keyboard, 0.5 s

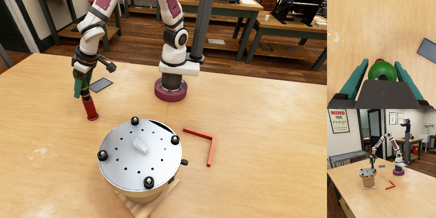R -289 403 516, -38 92 7, 19 0 98, 60. Camera 552, 3 69 72, 100 -5 0

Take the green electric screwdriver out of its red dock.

> x41
